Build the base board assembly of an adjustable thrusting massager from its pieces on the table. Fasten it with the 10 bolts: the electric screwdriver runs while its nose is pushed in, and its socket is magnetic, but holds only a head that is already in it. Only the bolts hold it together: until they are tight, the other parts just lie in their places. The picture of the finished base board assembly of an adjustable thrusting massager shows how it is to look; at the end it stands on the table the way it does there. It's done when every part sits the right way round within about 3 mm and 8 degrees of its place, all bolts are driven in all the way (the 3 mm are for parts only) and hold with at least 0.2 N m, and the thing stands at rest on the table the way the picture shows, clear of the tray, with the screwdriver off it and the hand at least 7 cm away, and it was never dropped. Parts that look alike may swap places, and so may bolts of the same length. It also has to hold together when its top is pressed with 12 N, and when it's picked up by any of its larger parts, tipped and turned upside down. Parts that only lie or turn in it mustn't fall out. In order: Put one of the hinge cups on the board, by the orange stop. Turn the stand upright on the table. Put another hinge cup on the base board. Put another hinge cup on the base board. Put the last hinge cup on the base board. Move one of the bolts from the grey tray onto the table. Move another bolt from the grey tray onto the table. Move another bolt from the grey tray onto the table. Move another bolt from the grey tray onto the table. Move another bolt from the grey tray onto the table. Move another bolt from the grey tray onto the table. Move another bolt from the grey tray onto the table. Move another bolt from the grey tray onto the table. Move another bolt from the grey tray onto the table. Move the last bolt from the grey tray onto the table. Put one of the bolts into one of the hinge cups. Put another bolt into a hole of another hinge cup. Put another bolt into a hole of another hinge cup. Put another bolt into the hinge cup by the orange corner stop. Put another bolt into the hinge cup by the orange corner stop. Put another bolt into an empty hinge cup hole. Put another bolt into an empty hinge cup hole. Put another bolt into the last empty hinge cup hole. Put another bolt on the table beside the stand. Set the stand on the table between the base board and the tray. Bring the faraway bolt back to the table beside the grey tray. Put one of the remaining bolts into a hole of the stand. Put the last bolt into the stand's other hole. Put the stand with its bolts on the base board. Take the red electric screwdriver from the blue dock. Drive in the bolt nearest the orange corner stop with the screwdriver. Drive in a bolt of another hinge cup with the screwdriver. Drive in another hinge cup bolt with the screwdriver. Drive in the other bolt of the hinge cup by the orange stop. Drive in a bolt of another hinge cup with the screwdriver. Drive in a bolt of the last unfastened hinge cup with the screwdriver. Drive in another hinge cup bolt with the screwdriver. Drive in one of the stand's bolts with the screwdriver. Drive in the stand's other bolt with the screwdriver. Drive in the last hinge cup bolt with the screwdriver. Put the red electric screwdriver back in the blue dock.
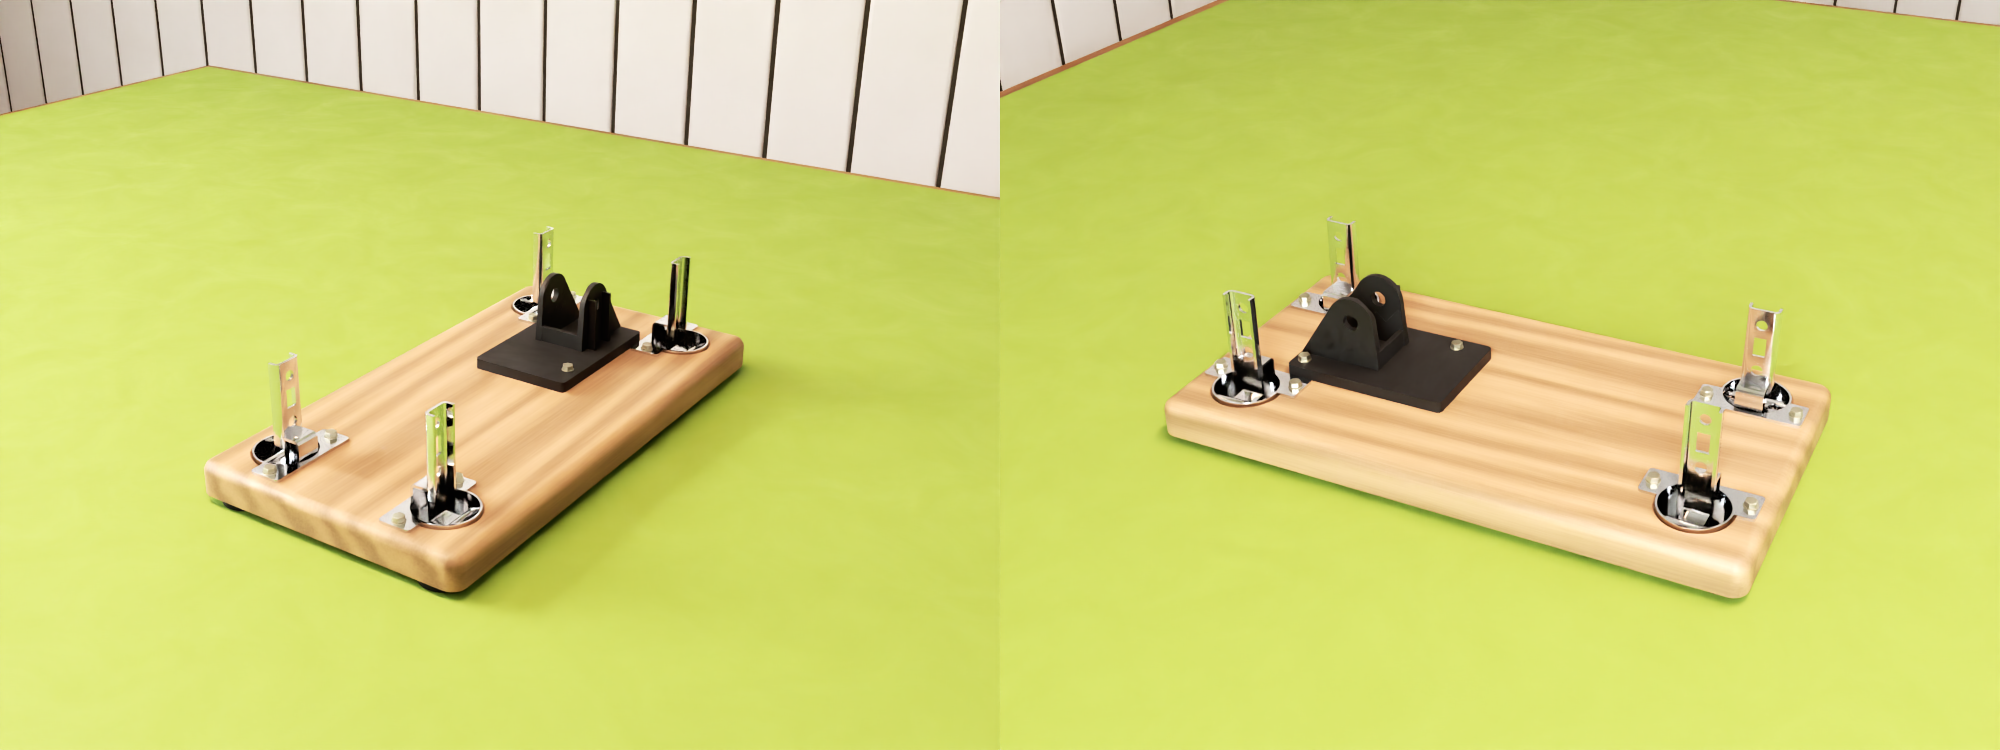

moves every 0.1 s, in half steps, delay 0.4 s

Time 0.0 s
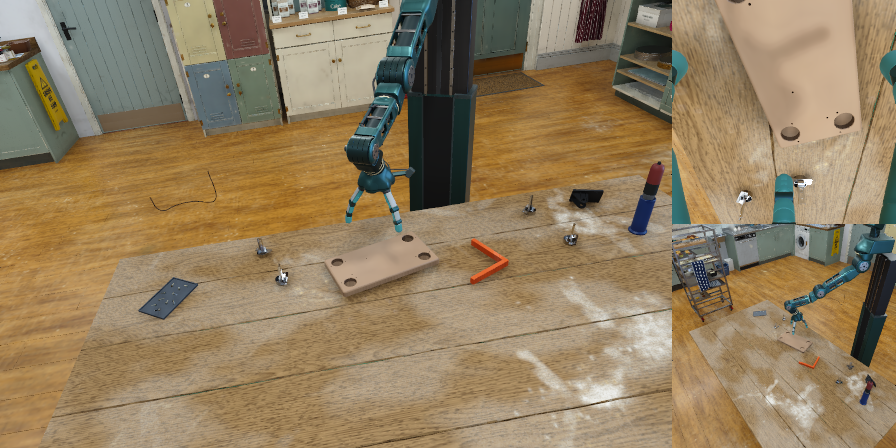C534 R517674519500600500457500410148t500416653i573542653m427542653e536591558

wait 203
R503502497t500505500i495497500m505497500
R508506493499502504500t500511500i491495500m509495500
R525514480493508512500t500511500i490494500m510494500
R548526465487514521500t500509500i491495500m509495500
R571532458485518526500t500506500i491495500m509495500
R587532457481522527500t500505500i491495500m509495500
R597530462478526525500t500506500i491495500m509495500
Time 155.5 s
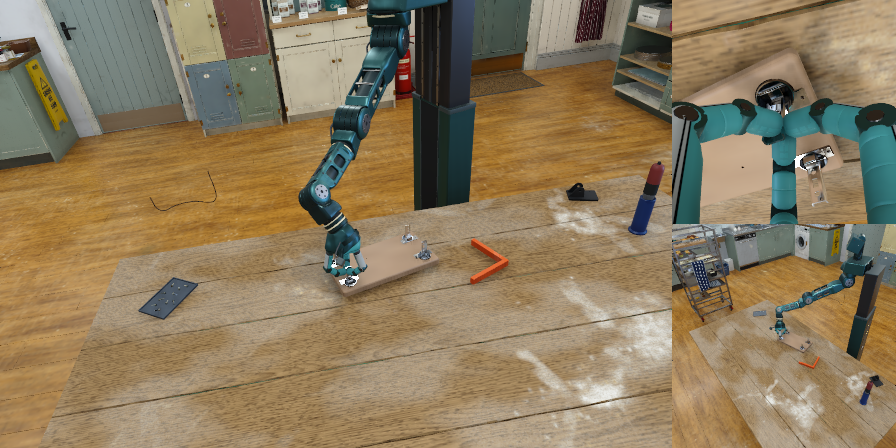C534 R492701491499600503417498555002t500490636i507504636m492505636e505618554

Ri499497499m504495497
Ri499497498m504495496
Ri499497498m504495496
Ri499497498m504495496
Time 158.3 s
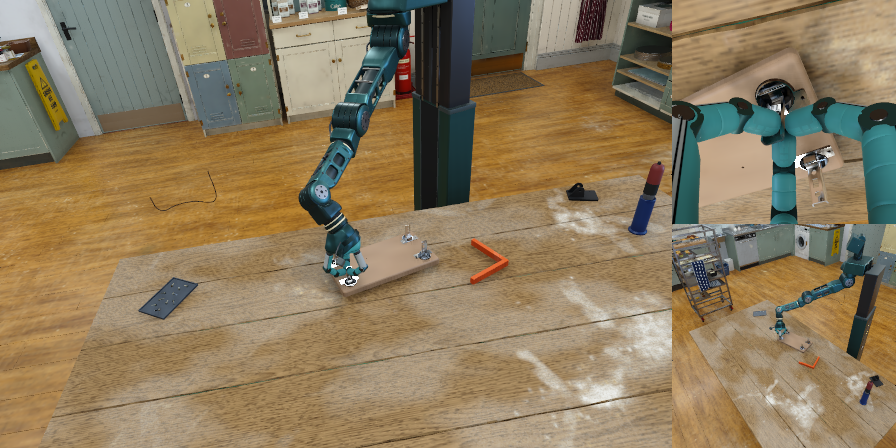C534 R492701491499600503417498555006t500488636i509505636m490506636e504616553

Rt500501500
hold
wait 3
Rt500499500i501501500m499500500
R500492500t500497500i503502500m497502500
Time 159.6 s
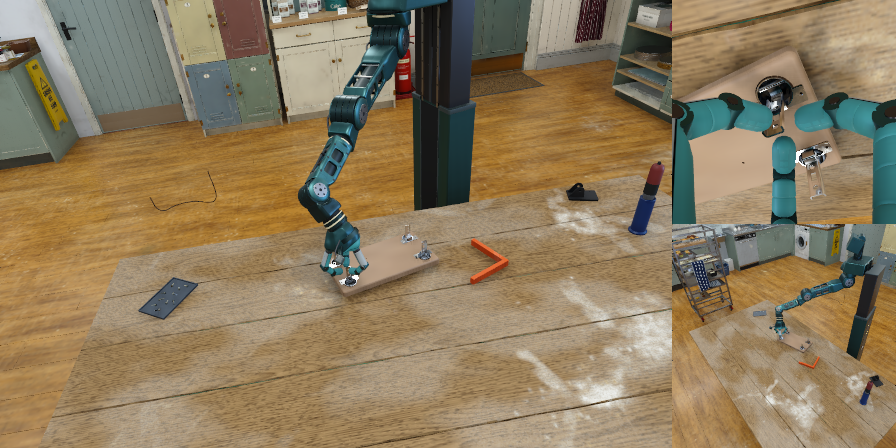C534 R492698491499600503417498555021t500481637i516509637m484509636e503610551

hold
hold
hold
hold
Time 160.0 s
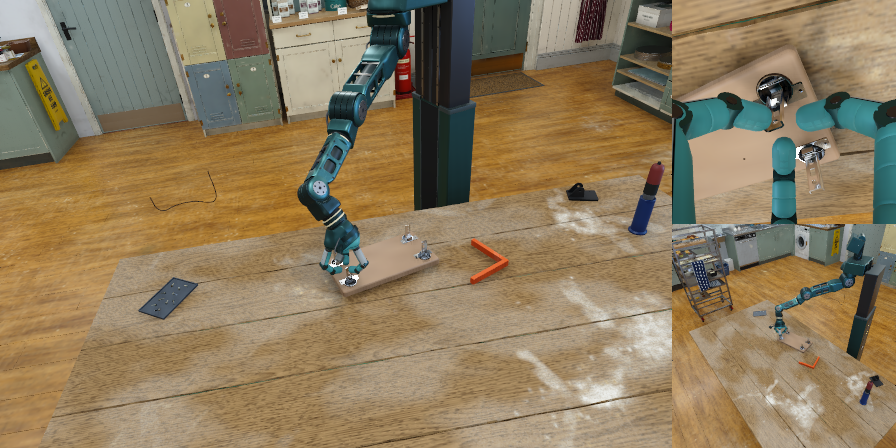C534 R492697491499600503417498555022t500481637i516509637m483510636e503607551

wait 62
R500492500
R500476500
R500460500
R501450502e503456503
R501448504e503452503
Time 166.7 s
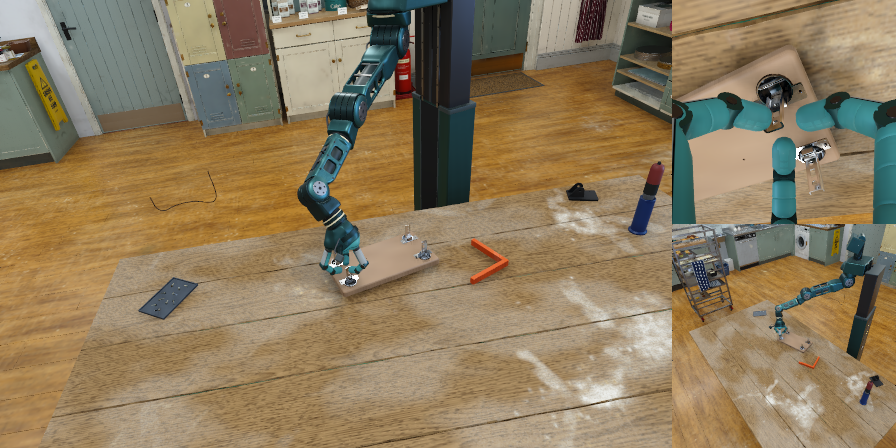C534 R492698491499600503417498555022t500481637i516509637m483510636e503608551

R501448502e502450501
R501456502e503456503
R501470502
hold
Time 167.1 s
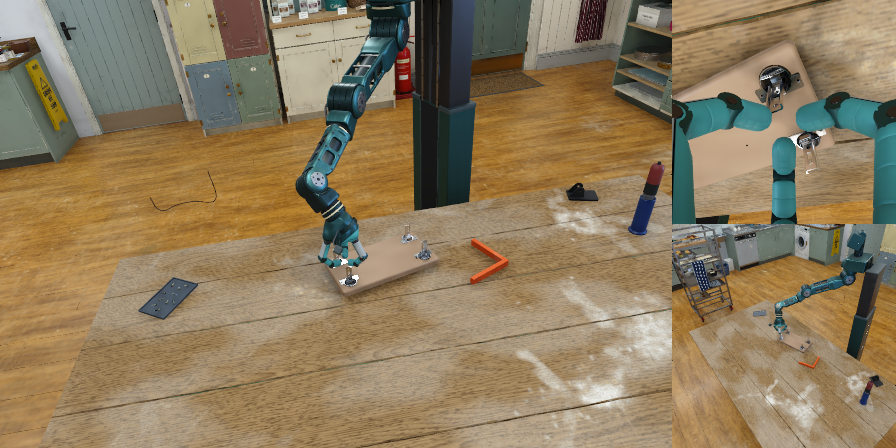C534 R492690491500600504417498555022t500481637i516509637m483510636e503600551

hold
R500500500
hold
hold
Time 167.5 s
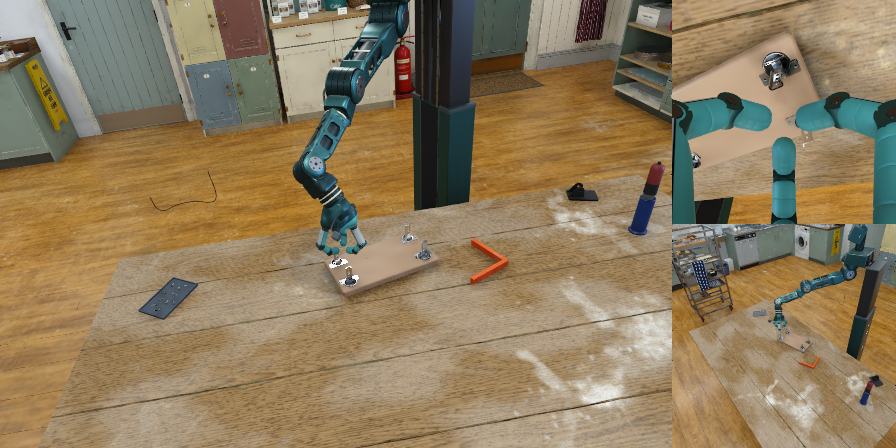C534 R492680491500600504417498555022t500481637i516509637m483510636e503591551

hold
hold
hold
hold
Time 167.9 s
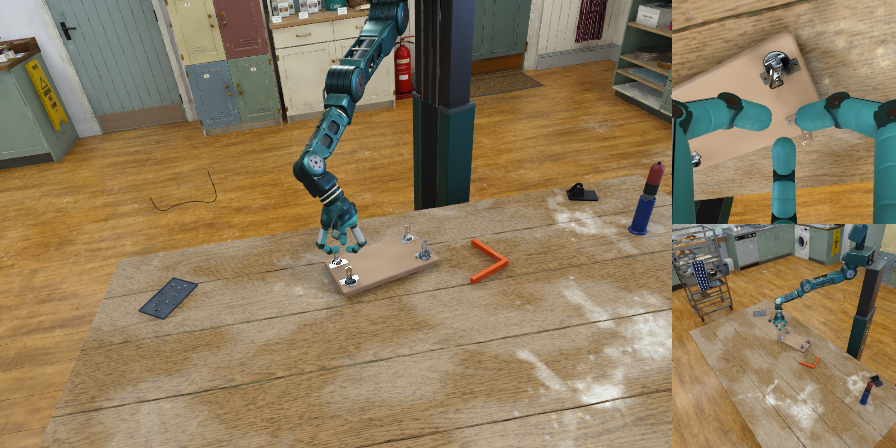C534 R492680491500600504417498555022t500481637i516509637m483510636e503590551

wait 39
R500500500
hold
hold
hold
hold
hold
hold
hold
hold
hold
hold
hold
R496500501 B505500494
R483500507500504500500 B517500481
R459502517502508499500 B532499465
R436504524501512498500 B545498450
R430506530501512498500 B553497441
R444502528499510498500 B558497437
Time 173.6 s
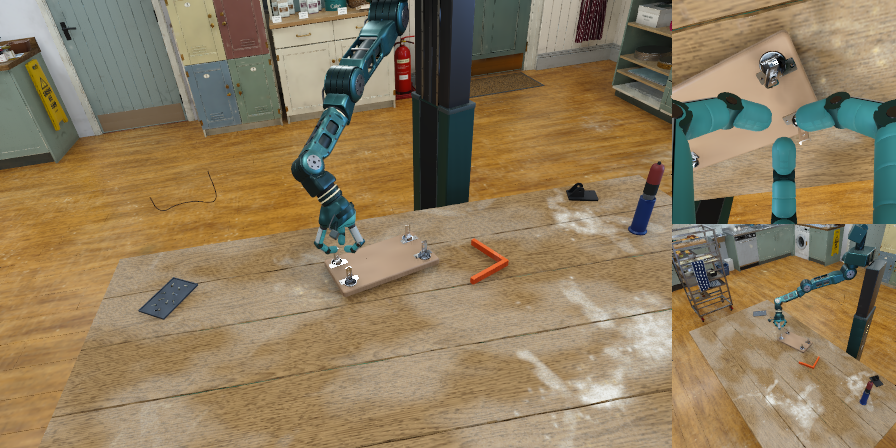C534 R489680491499600503418497557022t500481637i516509637m483510636e502591551

R471500521 B558497438
R495496510500502500500 B552497442
R510496499501500502500 B543498451
R526498482501496502500 B531499467
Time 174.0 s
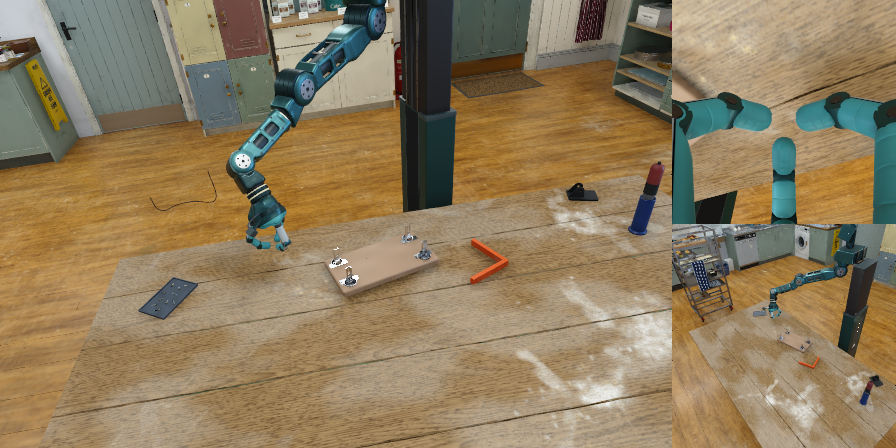C534 R437681504501600504433497574022t500481637i516509637m483510636e469591557

R543496462499490502500 B517499483
R554496452501486502500 B506500498
R558494451501486502500 B504500510
R554496457501488502500 B507500519
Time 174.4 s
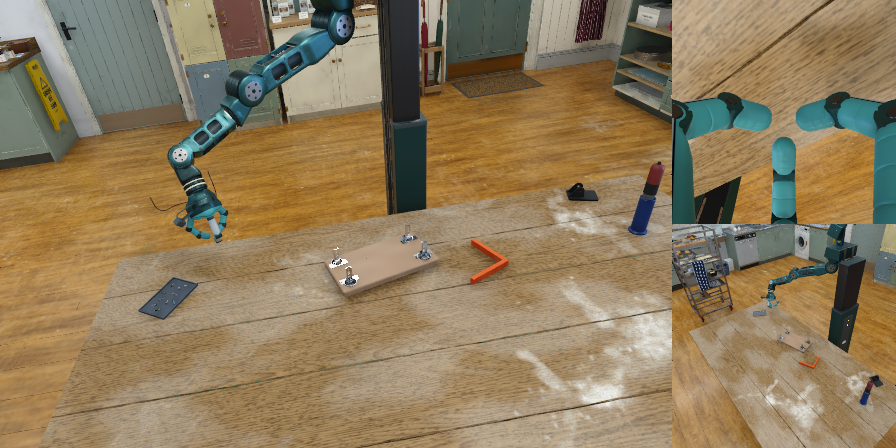C534 R397681519502600504447498585022t500481637i516509637m483510636e434591568

R539500463498490501500 B513500528
R530504468499492498500 B518500537
R529504470499492498500e527530492 B522500545
R532502476500492500500e528538496 B525501553
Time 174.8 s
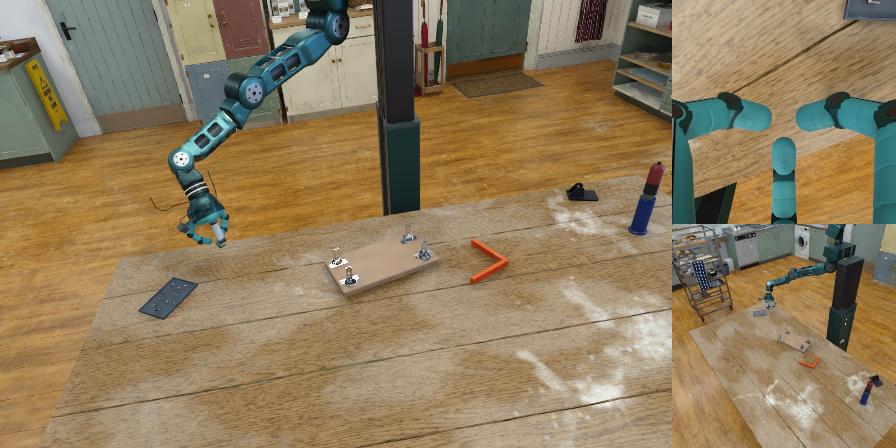C534 R404680509501600504439497579022t500481637i516509637m483510636e433591564

R537498478501492502500e522508489 B528501561
R539500484500494500500e515474481 B531502566
R530498489500494500500 B534502571
R522500489500494500500e518532505 B536502575
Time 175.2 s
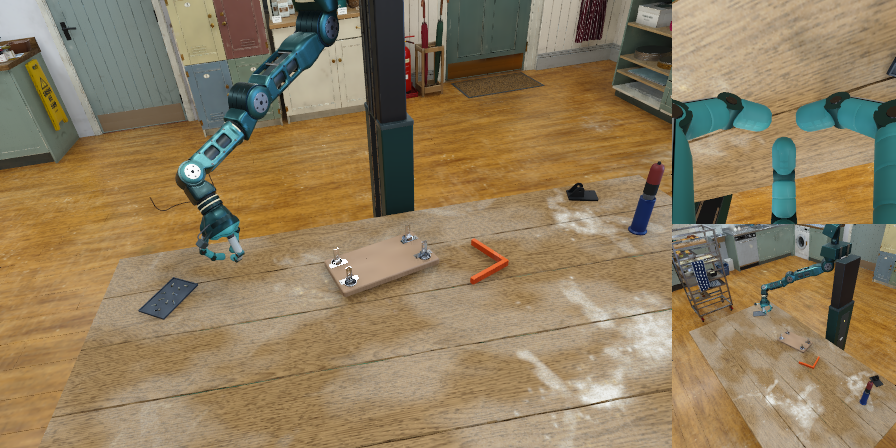C534 R417680490500600504426498567022t500481637i516509637m483510636e438595552

R518500497500496500500e509480489 B538503579
R520502496500496500500e511508501 B539503583
R517498493e512540513 B539503582
B539503581
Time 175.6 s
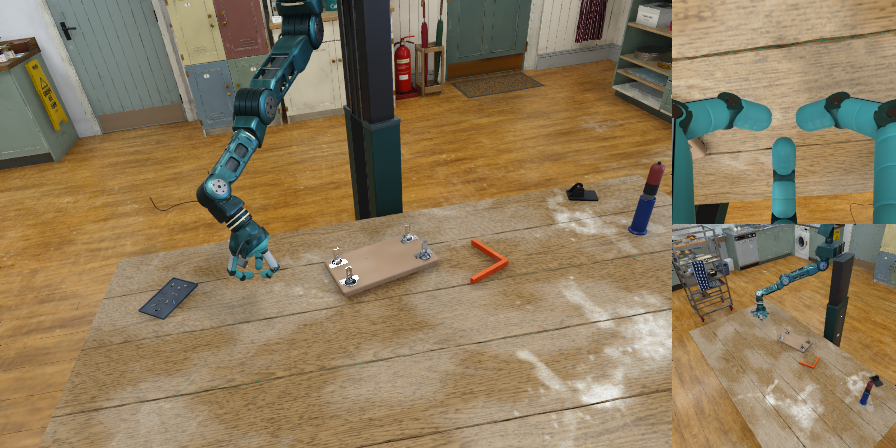C534 R440680470499600504412497546022t500481637i516509637m483510636e444593534

B539503581
R498500501 B538503579
R494498502e497450482 B536503575
R489500497500502500500e494490494 B534503570
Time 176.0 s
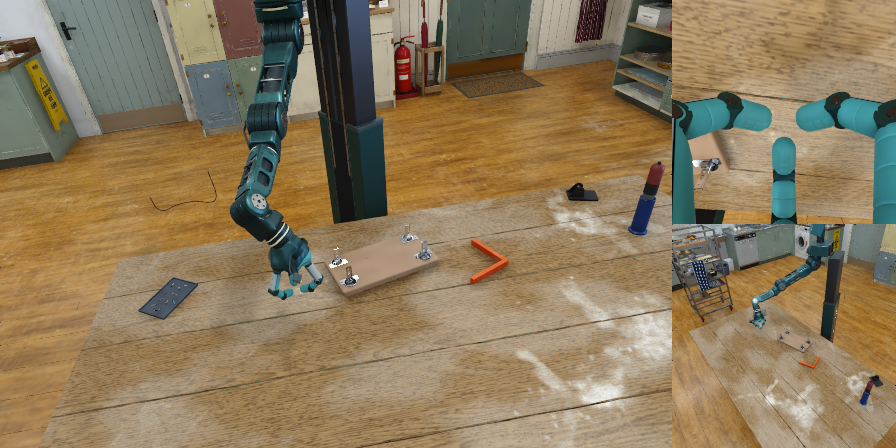C534 R467680453498600503402497521022t500481637i516509637m483510636e454598519

R484498494500504500500 B532502565
R480504498500504500500 B529502559
R475498493500506500500e483538513 B526502553
R472500492500506500500e484498496 B522502545
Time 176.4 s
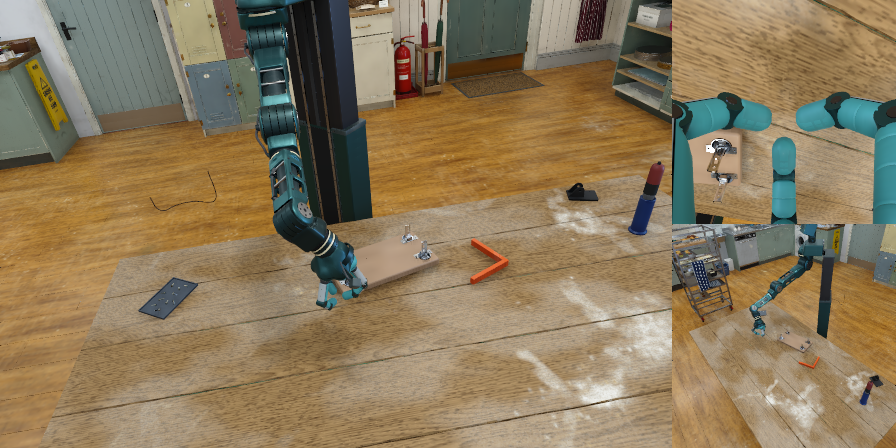C534 R491679444497600503400497498022t500481637i516509637m483510636e464594503

R469502488500506500500 B518501536
R466498485500506500500 B514501527
R463502488500508500500e478494490 B510501520
R464498486500508500500e480474483 B506501511
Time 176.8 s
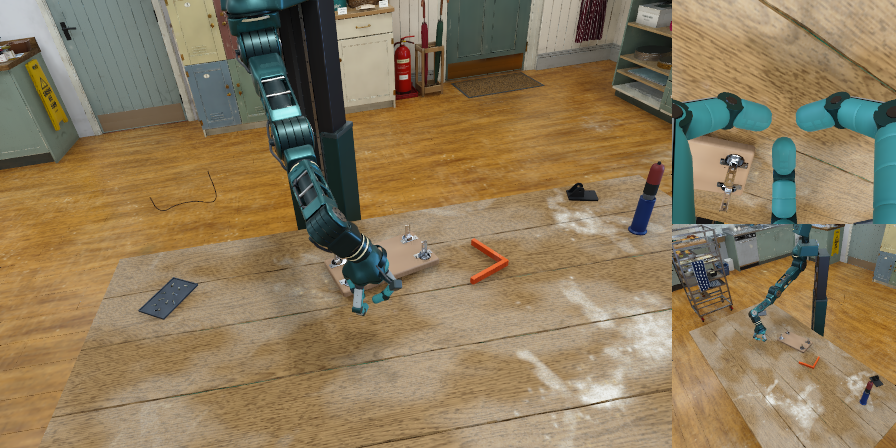C534 R506680439497600502401497484022t500481637i516509637m483510636e471600495

R463498488500508500500
R465498490500506500500
R475498493500504500500
R487500498500502500500
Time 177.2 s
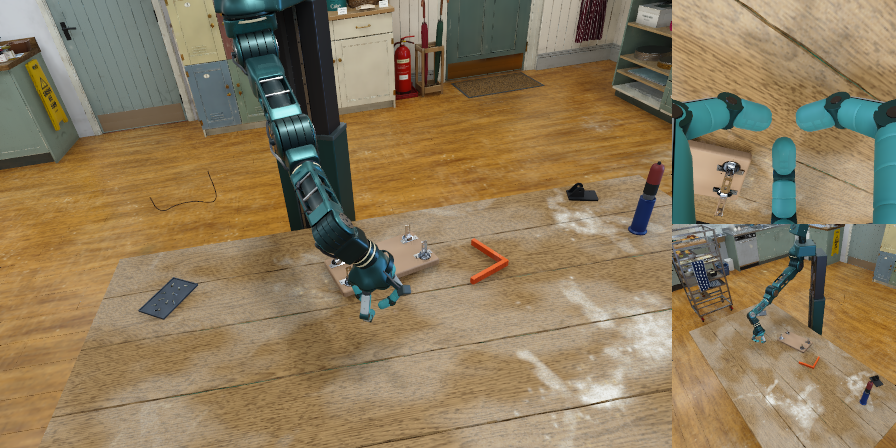C534 R507680434497600502402497482022t500481637i516509637m483510636e473596488

hold
hold
R500500500
hold
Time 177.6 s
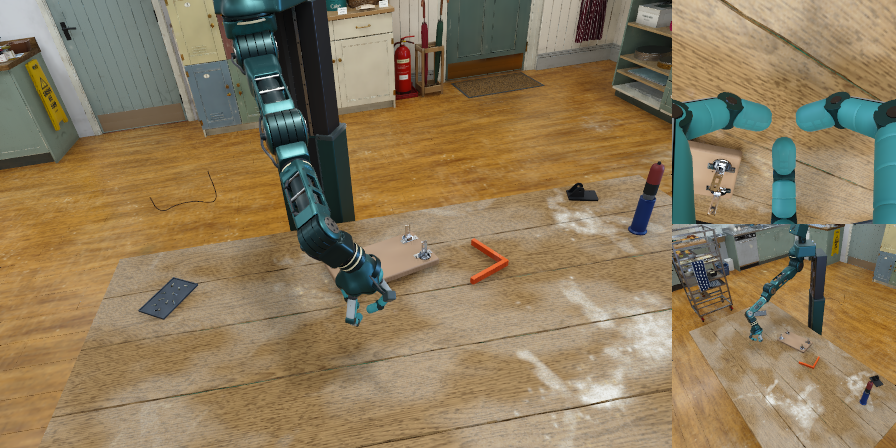C534 R501680432497600503401498486022t500481637i516509637m483510636e469592484

R498500501
hold
R500500500 B500500500
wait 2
R493500498500502500500
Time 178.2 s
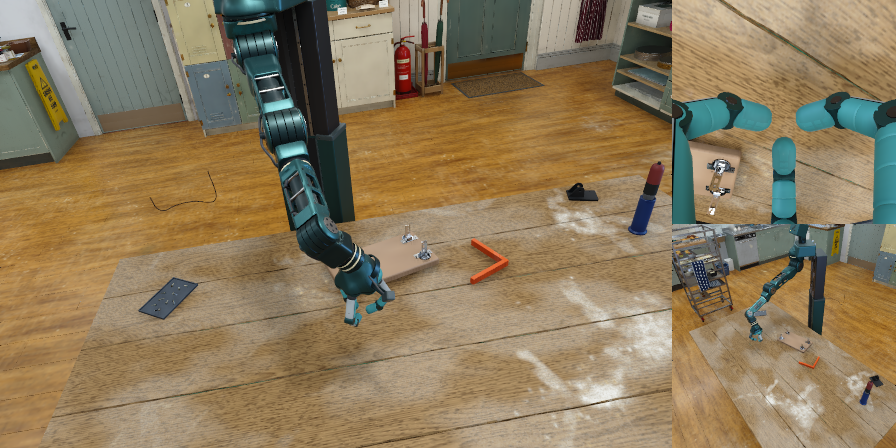C534 R501680432497600503401497486022t500481637i516509637m483510636e469591484

R479502492499504498500
R460506485501508498500
R439510479501514498500
R418514477501518496500
R400514474500520494500e435530501
R380518478500524494500e425544508
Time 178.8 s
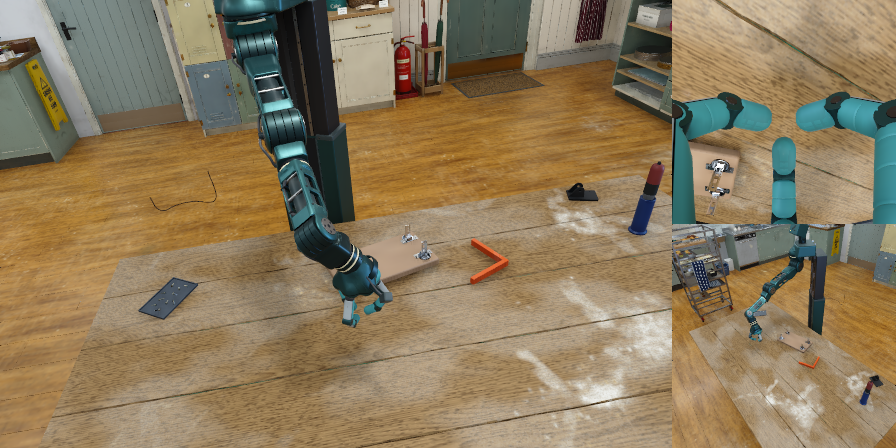C534 R499680431498600502401498487022t500481637i516509637m483510636e468591484

R364518485500528494500e415548517
R350518493498530494500
R339520505498532494500
R331520522498534492500
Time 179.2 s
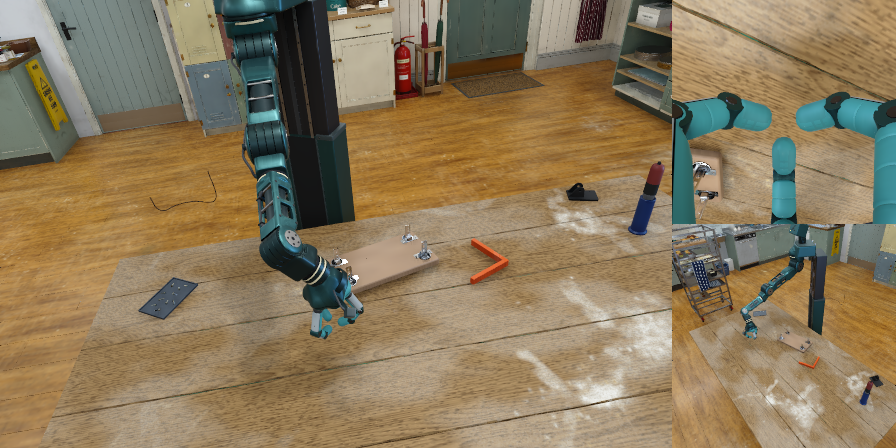C534 R482683426501600503400501500022t500481637i516509637m483510636e456598484

R326518538498536492500
R327516557498536494500
R330514574496536495500
R341512590496536495500
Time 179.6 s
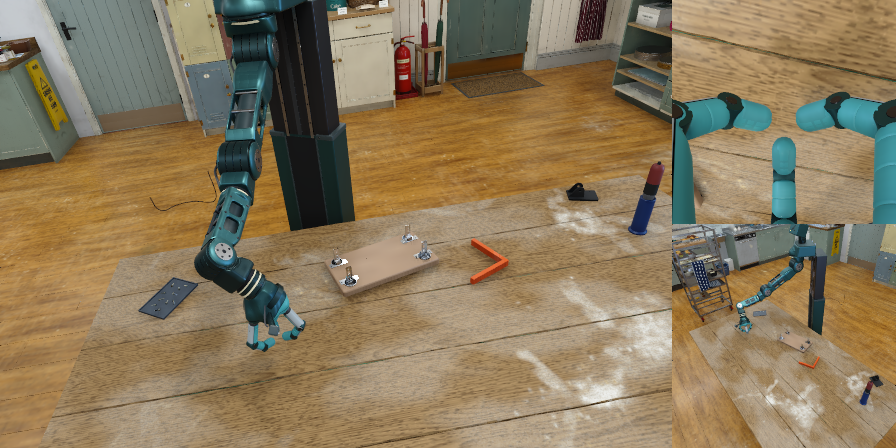C534 R450687425507600502403506522022t500481637i516509637m483510636e437609490

R354510605497536497500
R370506615495534497500
R387504622495534497500
R404504625498532499500
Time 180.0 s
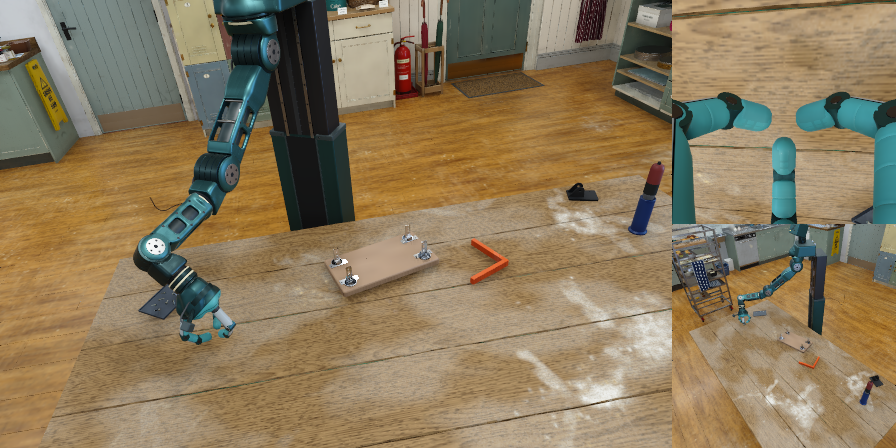C534 R412690436513599497413513547022t500481637i516509637m483510636e418623505

R424502621498530499500
R441498616498528501500
R456498610498524501500
R469498597500522500500
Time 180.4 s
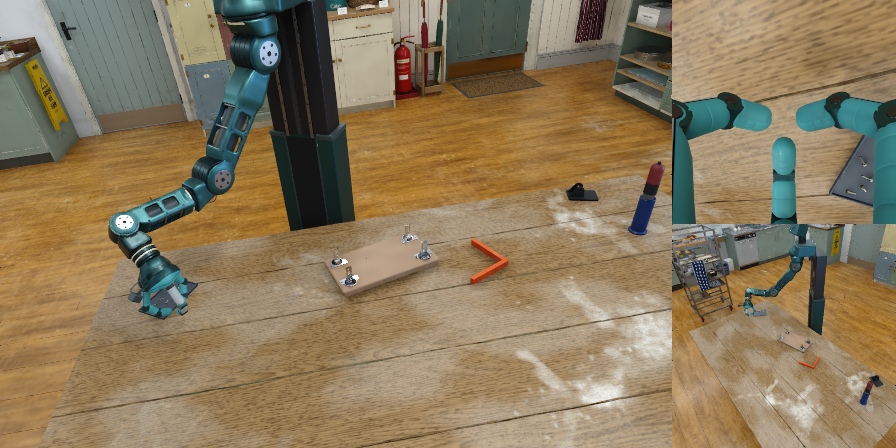C534 R383692460514598489429518568022t500481637i516509637m483510636e409634526

R477496584500518500500
R484496572500516500500
R492496557500512500500
R498498540501508502500
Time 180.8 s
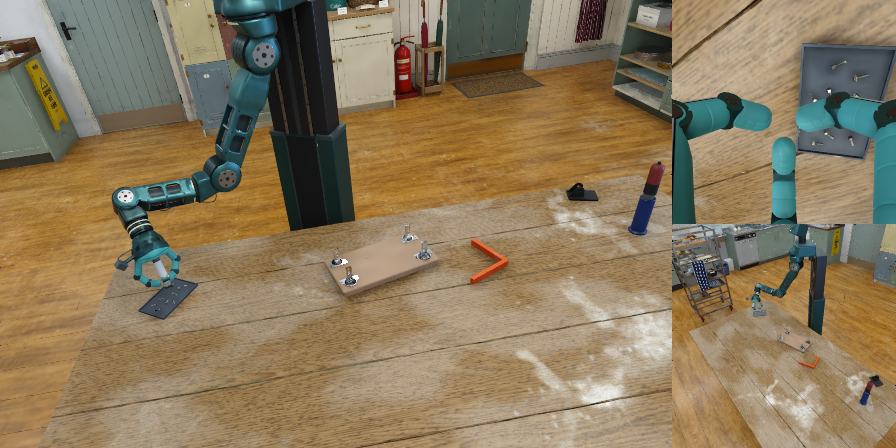C534 R369692486512598483445520581022t500481637i516509637m483510636e410642543

R497498526501506502500
hold
hold
hold
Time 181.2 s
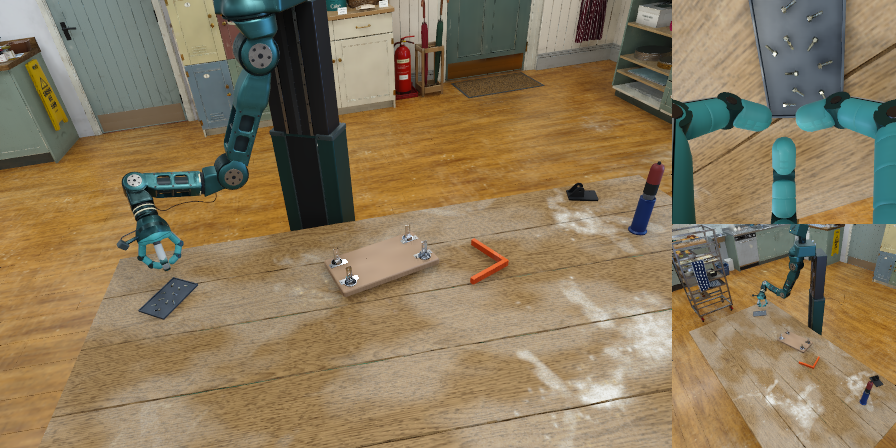C534 R366691502510598481455521587022t500481637i516509637m483510636e414645551

R500500500
hold
hold
Rt500499501i502501501m499501501
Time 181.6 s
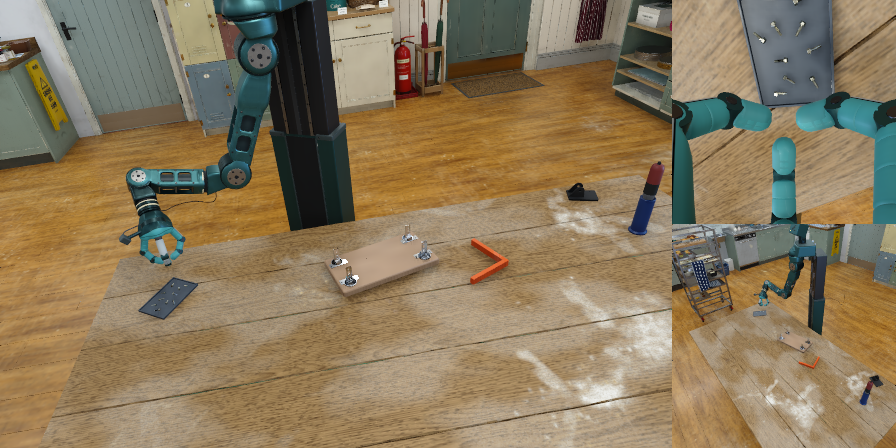C534 R365690506508598481458521588022t500481637i516509637m483510636e415646553

Rt500488510i511506510m490506510
Rt500467517i530517518m470517518
Rt500446514i542524515m458524515
Rt500449505i541523506m459523506
Rt500469499i530518499m470517499
Rt500486498
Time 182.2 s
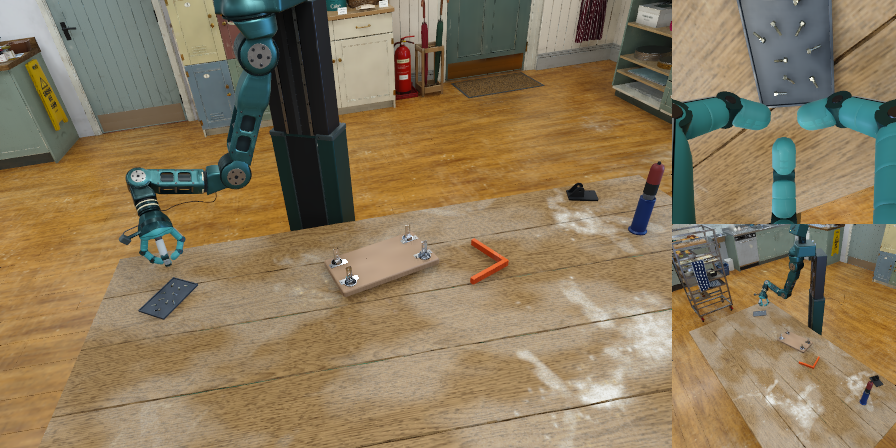C534 R365690506508598481458521588028t500478640i519511639m481511639e415646553

hold
Ri502501499
hold
Rt500506500i498499500m502499500
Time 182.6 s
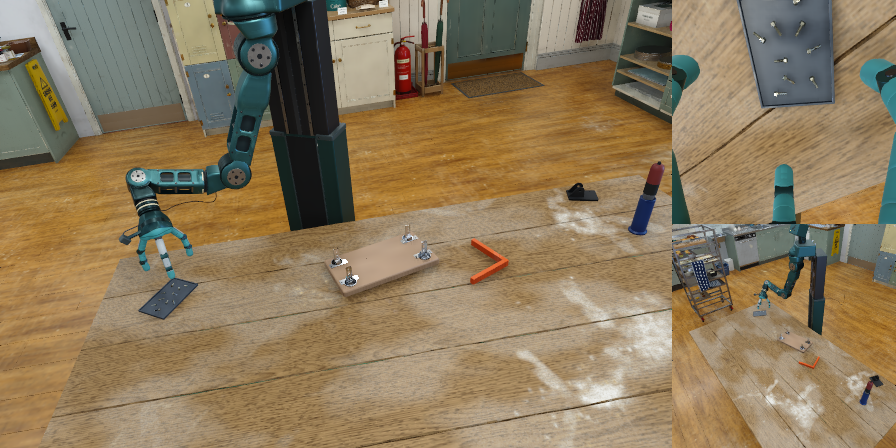C534 R365690506508598481458521588138t500420653i566538654m434538654e415646553

R500506500t500513500i493496500m507496500
R500512500i490494500m509495500
R500514500t500509499i491495499m509495499
R500514500t500506499i491495499m509495499
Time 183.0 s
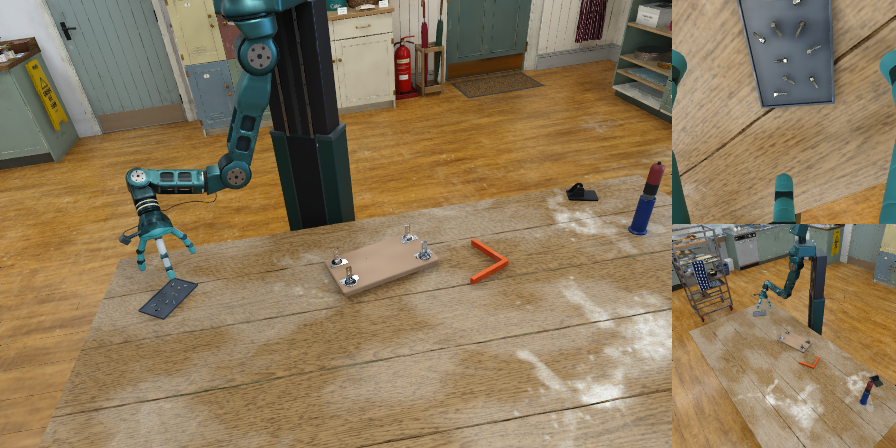C534 R365690506508598481458521588148t500415653i573542653m427542653e415646553

R500512500t500505500i490494500m509495500
R502512499t500505500i489494500m510494500
R502514499t500506500i489494500m510494500
R500514500t500507500i490494500m510494500
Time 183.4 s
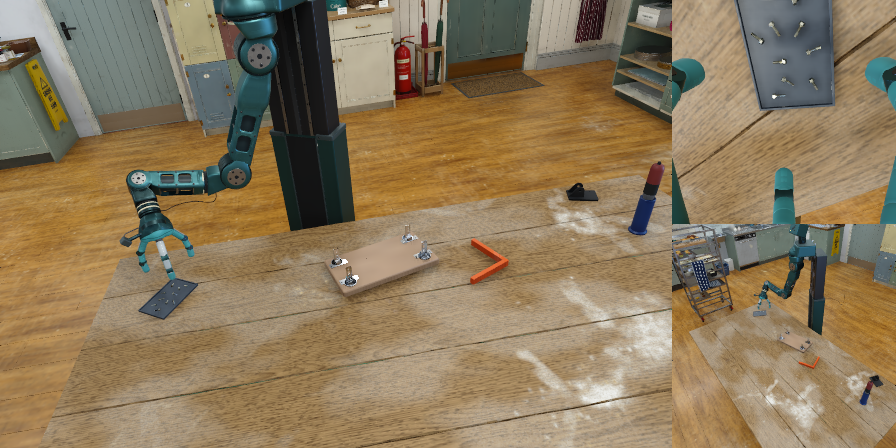C534 R365692506508598481458521588128t500429653i563536653m437536653e415646553

R500514500502500499500t500508500i489494500m510494500
R500512500t500508500i489494500m510494500
R500512500t500508500i490494500m510494500
R500512500t500508500i490494500m510494500
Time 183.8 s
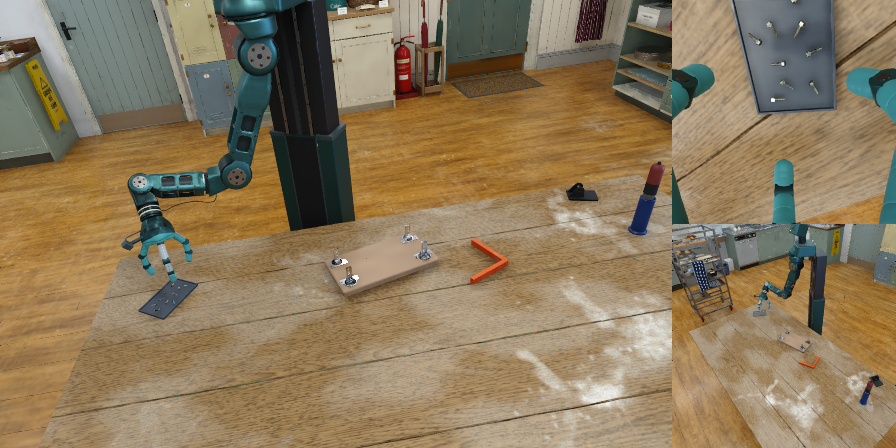C534 R365695506508598481458521588105t500436652i551529652m448530653e416646553

R500512500t500509500i490494500m511494500
R498510501t500512500i490494500m511494500
R500512500t500512500i490494500m511494500
R500512500t500512500i490494500m511494500
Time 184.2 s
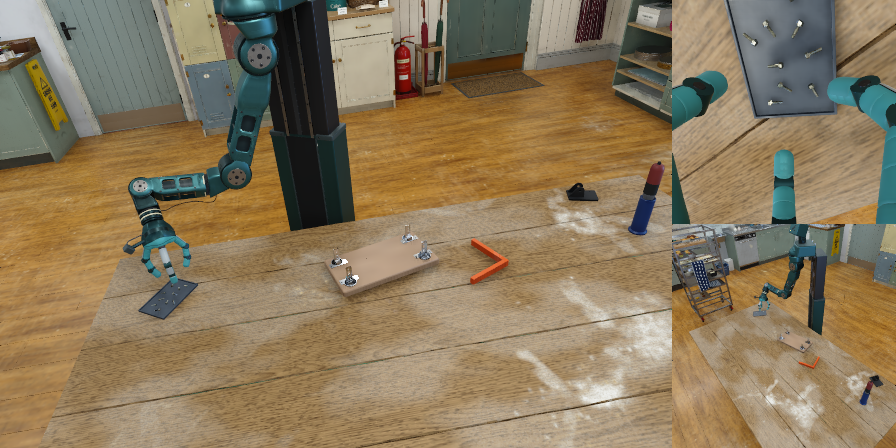C534 R365698506509598482458520588080t500445652i538522652m460523653e415646553

R500512500t500512500i489494500m511494500
R500508500t500512500i489494500m511494500
R500506500t500512500i495497500m505497500
Rt500512500i495497499m505497499
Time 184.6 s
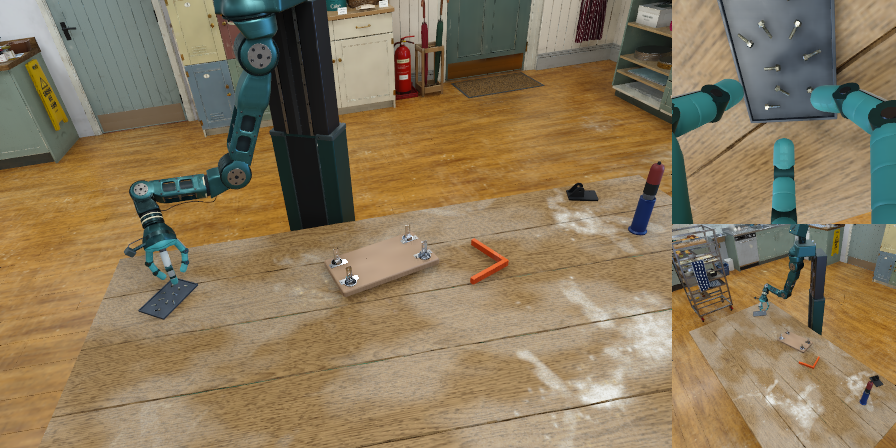C534 R365701506509598482458520588053t500459652i527515653m473516653e415646553

Rt500512500i497498500m504498500
Rt500502499i494497498m506497498
Rt500508496i486492493m515491493
Rt500515491i478487485m522487485
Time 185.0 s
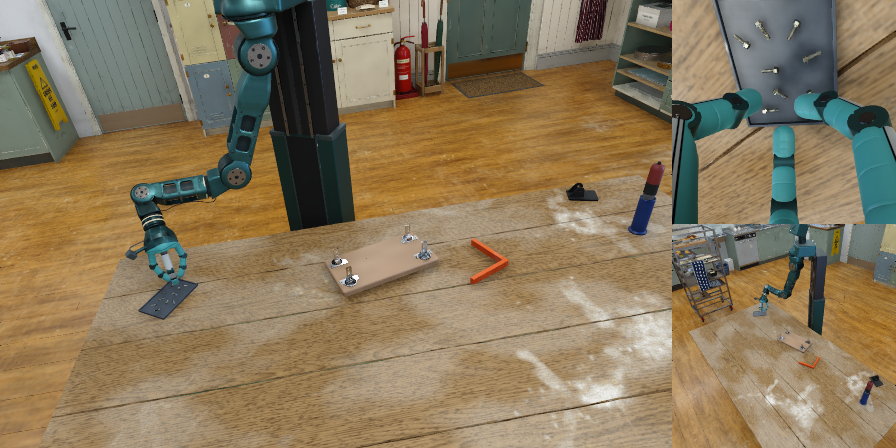C534 R365703506509598482458520588025t500474652i515509653m484509653e415646553

Rt500520489i476486481m524486481
Rt500513493i479488484m520488484
Rt500509495i482489486m518489486
Rt500503499i489494493m511494493
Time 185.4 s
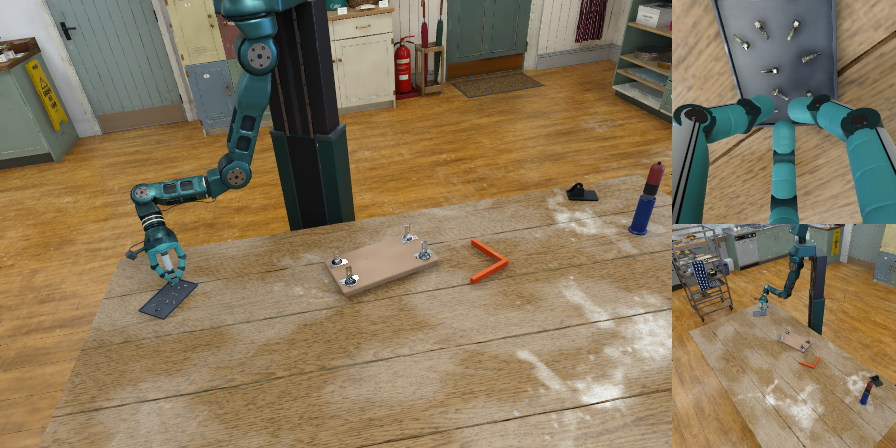C534 R365703506509598482458520588008t500483651i509505651m491505651e415646553

R502500499t500494505i507504504m493504504
Rt500493504i503502502m497502502
Rt500500501i496498498m504498498
Rt500499502i503502502m497502502
Rm496502502
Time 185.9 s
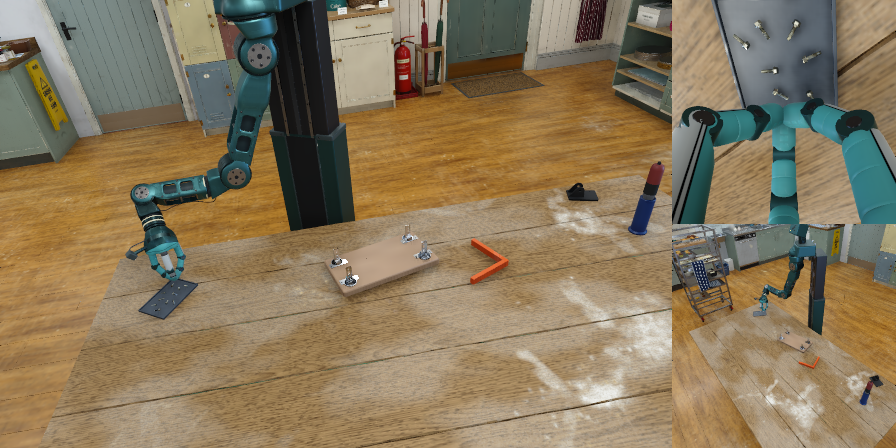C534 R365703506509598482458520588000t500491648i506503649m494503649e415646553

hold
hold
hold
hold
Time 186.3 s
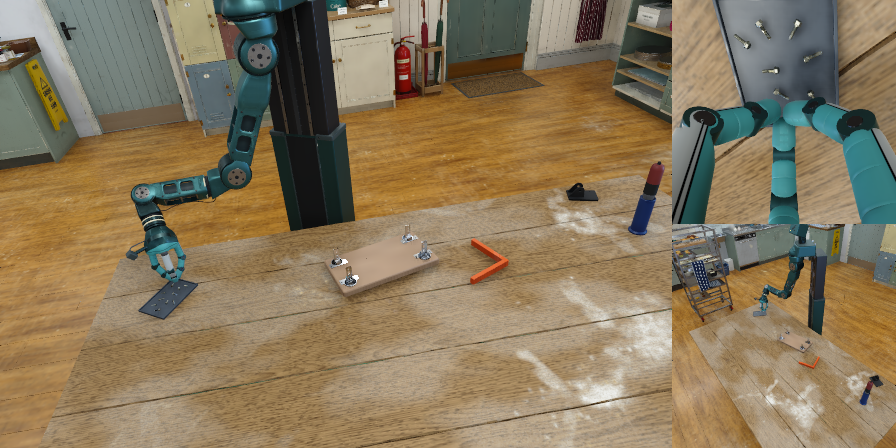C534 R365703506509598482458520588005t500488652i508505651m492505651e415646553

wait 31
R500502500t500502499i499499499m501499499
R503510495500502500500t500502500i499499500m501499500
R505518488500504500500t500501500
R508524485500504500500
R508524485
R504518493498502501500
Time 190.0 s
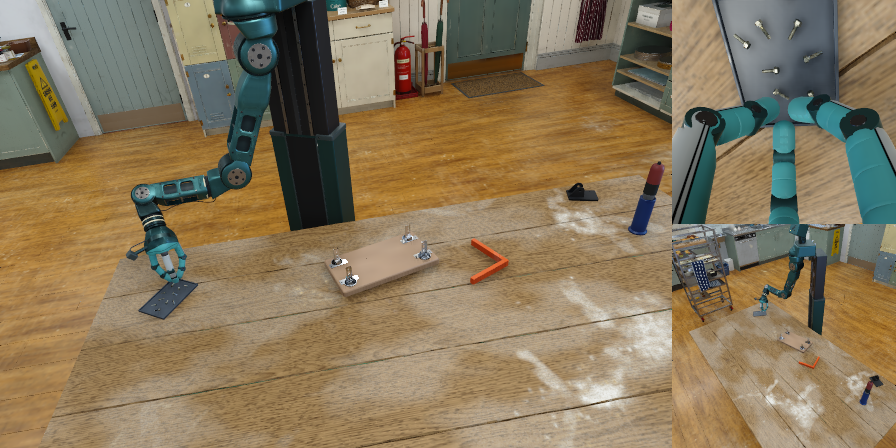C534 R365703506509598482458520588009t500487652i511506652m489506652e415646553

R501512498
R500508500
R500506500
hold
